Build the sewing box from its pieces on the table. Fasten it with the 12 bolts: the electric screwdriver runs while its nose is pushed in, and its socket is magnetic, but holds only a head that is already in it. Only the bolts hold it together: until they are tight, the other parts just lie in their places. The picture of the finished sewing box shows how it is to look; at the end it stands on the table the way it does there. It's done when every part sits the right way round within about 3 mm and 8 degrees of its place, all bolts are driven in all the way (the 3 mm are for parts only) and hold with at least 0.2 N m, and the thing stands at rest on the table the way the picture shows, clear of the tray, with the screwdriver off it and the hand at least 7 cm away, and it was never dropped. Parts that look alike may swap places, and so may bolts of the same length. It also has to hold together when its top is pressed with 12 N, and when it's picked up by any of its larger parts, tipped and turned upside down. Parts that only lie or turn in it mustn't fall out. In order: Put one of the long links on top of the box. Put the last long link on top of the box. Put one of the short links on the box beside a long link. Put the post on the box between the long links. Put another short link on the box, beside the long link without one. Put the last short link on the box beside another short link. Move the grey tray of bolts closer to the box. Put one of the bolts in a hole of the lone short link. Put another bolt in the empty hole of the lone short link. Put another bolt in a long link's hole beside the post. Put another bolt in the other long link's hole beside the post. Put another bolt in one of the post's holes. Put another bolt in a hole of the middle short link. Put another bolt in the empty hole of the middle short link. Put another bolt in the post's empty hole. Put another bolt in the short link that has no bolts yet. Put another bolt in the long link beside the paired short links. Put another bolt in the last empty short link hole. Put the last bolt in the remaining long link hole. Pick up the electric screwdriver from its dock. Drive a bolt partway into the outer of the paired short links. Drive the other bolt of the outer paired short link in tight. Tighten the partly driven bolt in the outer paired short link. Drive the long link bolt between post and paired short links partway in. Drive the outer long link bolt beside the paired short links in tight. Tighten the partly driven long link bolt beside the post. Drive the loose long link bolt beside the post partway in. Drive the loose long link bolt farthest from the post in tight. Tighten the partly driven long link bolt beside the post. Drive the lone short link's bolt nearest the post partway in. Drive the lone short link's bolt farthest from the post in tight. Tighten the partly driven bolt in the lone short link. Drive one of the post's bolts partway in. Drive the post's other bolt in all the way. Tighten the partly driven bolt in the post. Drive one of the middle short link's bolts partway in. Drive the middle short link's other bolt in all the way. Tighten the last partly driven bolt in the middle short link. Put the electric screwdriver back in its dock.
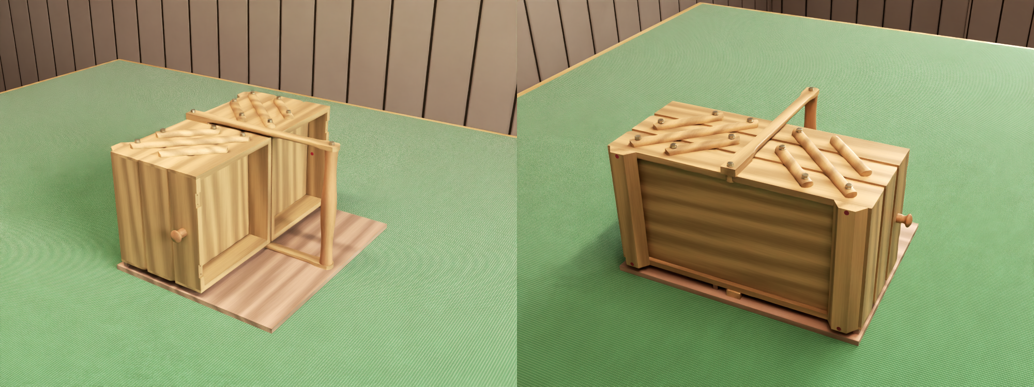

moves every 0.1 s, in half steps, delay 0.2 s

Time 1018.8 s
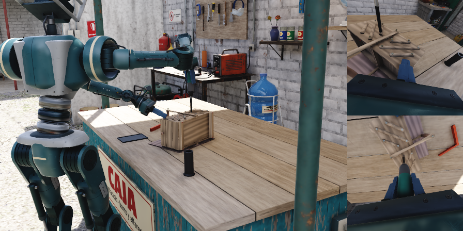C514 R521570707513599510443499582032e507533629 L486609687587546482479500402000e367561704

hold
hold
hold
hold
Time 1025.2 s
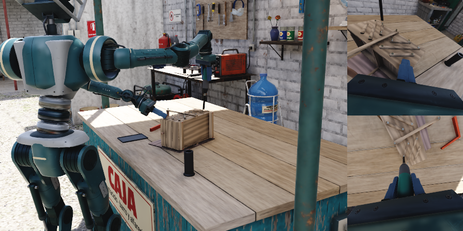C514 R541568707500600509443493582032e504529638 L486609687587546482479500402000e367561704

R498502501
R499502498
R499502498
R497500500
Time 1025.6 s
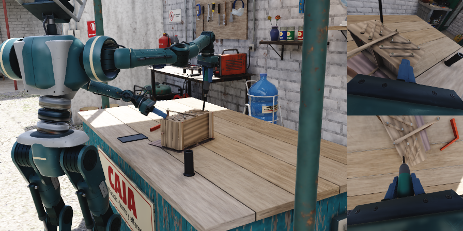C514 R542569708499600509444492582032e504530639 L486609687587546482479500402000e367561704

R494498500
R494498500
R494498500
R494500500
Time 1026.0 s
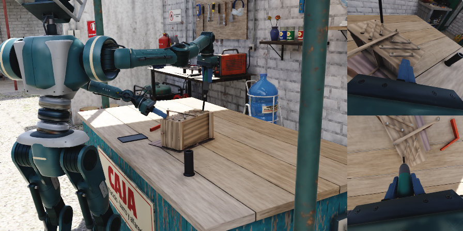C514 R541570707499600509444492582032e504530638 L486609687587546482479500402000e367561704

R494498500500500497500
R492498499500500494500
R489498499499500493500
R489498499501500492500
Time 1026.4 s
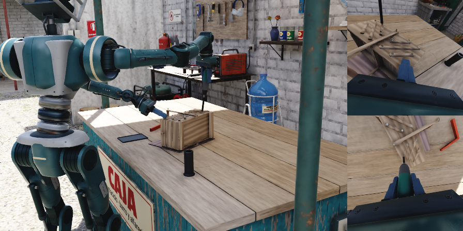C514 R540570708501600509443493582032e505531636 L486609687587546482479500402000e367561704

R487498501501500492500
R490498501501500492500
R490500501499500493500
R490500501500500494500
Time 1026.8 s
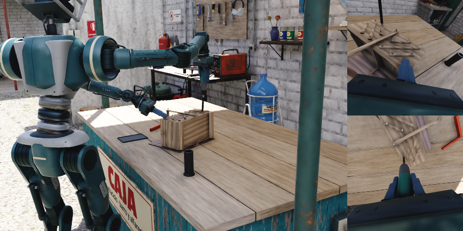C514 R537569707508599510443497582032e506531634 L486609687587546482479500402000e367561704

hold
R497498500500500497500
R497498500
hold
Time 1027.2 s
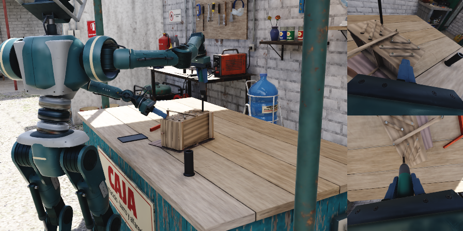C514 R536569708512599510443499582032e506532632 L486609687587546482479500402000e367561704

hold
hold
hold
hold
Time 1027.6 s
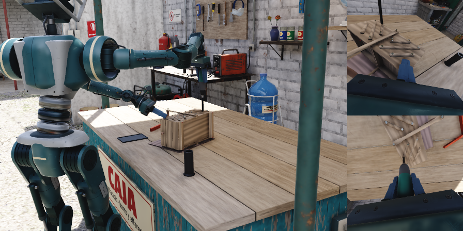C514 R536569708513599510443499582032e506532632 L486609687587546482479500402000e367561704

hold
hold
hold
hold
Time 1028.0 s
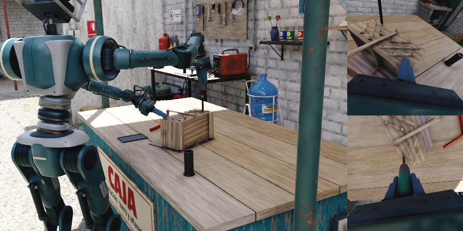C514 R536569708513599510443499582032e506532632 L486609687587546482479500402000e367561704

hold
hold
R499500498
R499502498
R500502497
